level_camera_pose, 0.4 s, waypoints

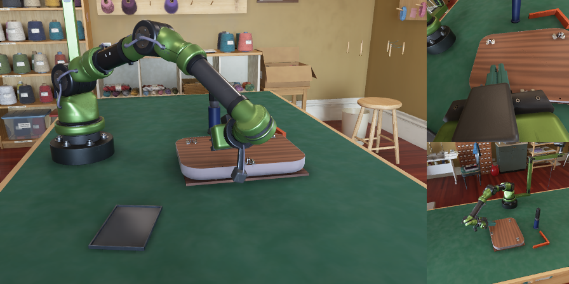R 10 291 868, -31 44 84, 94 0 34, 5. Camera 375, 0 32 95, 100 1 0
R502573467469544584594500534005

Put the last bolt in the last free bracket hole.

R510568477444565551568500574005
